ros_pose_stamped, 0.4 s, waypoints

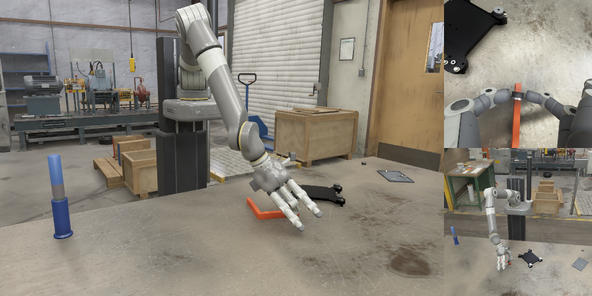R 662 49 22, 25 50 -83, 95 -31 10, 27, tips 0 -26 158, 30 125 157, 0 24 160, -30 125 157. Base. Camera 1360 -598 426, -85 48 -22, 49 87 0
pose: {position: {x: 0.6619, y: 0.0491, z: 0.0224}, orientation: {x: -0.765, y: -0.574, z: -0.261, w: 0.132}}
gripper: {position: 0.0268}
thumb: {thumb_x: 0.0000, thumb_y: -0.0263, thumb_z: 0.1581}
index: {index_x: 0.0303, index_y: 0.1249, index_z: 0.1568}
middle: {middle_x: 0.0000, middle_y: 0.0239, middle_z: 0.1599}
ring: {ring_x: -0.0303, ring_y: 0.1249, ring_z: 0.1568}
base: {forward: 0.0000, left: 0.0000, turn_left: 0.000}

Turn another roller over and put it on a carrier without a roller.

pose: {position: {x: 0.6629, y: 0.0498, z: 0.0247}, orientation: {x: -0.734, y: -0.560, z: -0.342, w: 0.177}}
gripper: {position: 0.0270}
thumb: {thumb_x: 0.0000, thumb_y: -0.0257, thumb_z: 0.1581}
index: {index_x: 0.0303, index_y: 0.1252, index_z: 0.1570}
middle: {middle_x: 0.0000, middle_y: 0.0240, middle_z: 0.1598}
ring: {ring_x: -0.0303, ring_y: 0.1245, ring_z: 0.1569}
base: {forward: 0.0002, left: 0.0000, turn_left: 0.000}
